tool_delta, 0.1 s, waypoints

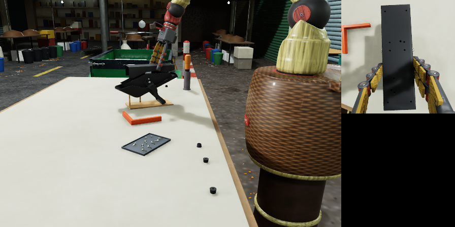R -66 207 1363, -33 94 -13, -37 0 93, 66. Base. Camera 400, 0 31 95, 100 -1 0

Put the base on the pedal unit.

R499500501500501500484 B500501500
